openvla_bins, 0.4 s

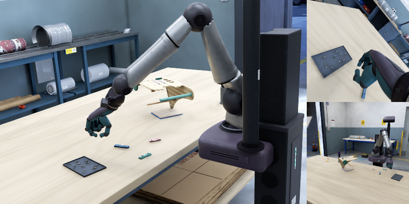R -205 136 1477, 7 96 29, -93 -4 36, 2, tips 18 34 106, 18 60 108, 6 44 74, -10 40 65, -21 39 59. Base. Camera 622, -6 -96 -28

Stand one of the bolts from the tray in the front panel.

129 134 130 128 128 128 6 128 128 128 128 128 128 128 128 128 128 128 128 128 128 128 128 128 128
